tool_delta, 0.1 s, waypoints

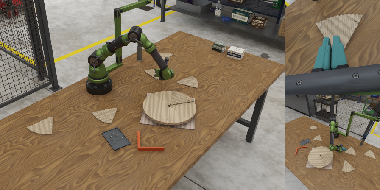R 121 1006 1731, -21 44 87, 98 9 19, 6. Camera 1079, 1 57 82, 100 -2 0

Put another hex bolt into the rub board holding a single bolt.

R513517544512509489499
